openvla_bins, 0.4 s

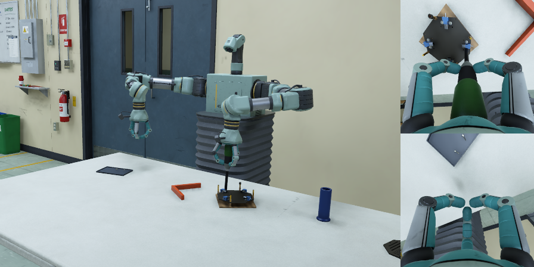R -305 26 1930, -2 98 18, 10 -18 98, 10, tips 0 -13 133, 11 7 133, -11 6 133. L 111 127 1554, -8 99 15, -99 -10 13, 23, tips 0 20 131, 16 -12 131, -17 -8 131. Base. Camera 538, 3 -98 -18

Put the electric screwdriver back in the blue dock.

128 128 128 128 128 128 18 128 128 128 128 128 128 128 128 128 128 121 127 128 128 128 15 128 128 128 128 128 128 128 128 128 128 128 128
